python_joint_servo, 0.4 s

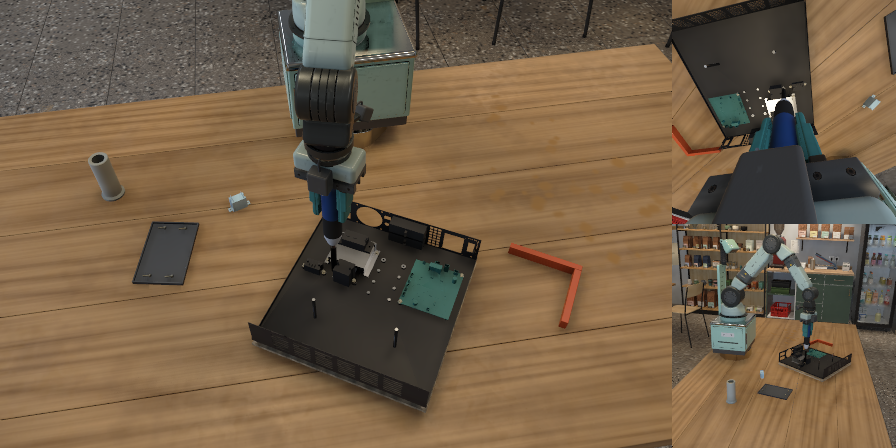R joints -2 33 -12 111 11 37 14, 442 -92 206, -1 0 -100, -53 -85 0, 33. Camera 1050 -164 892, -64 8 -76, 15 99 -2
arm.servo_j([-0.030, 0.575, -0.218, 1.946, 0.198, 0.649, 0.246])
arm.gripper.move(0.033)

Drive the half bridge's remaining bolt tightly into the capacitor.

arm.servo_j([-0.029, 0.582, -0.216, 1.947, 0.200, 0.641, 0.244])
arm.gripper.move(0.000)
